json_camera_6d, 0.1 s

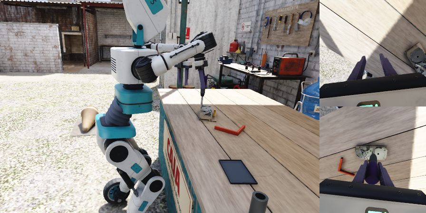R 284 -131 1342, 21 95 23, 34 -29 89, 36. L 175 -178 1583, 2 95 33, 75 20 -63, 50. Base. Camera 479, 3 -95 -31
{"right": {"position": [0.284, -0.131, 1.342], "rotation": [-0.919, 0.105, 0.380, 0.337, -0.294, 0.894], "gripper": 0.036}, "left": {"position": [0.175, -0.178, 1.583], "rotation": [0.657, -0.259, 0.708, 0.754, 0.198, -0.626], "gripper": 0.050}, "base": [0.000, 0.000, 0.000]}

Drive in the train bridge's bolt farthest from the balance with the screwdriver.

{"right": {"position": [0.283, -0.126, 1.342], "rotation": [-0.920, 0.103, 0.377, 0.337, -0.283, 0.898], "gripper": 0.026}, "left": {"position": [0.175, -0.178, 1.583], "rotation": [0.657, -0.259, 0.708, 0.754, 0.198, -0.626], "gripper": 0.050}, "base": [0.000, 0.000, 0.000]}
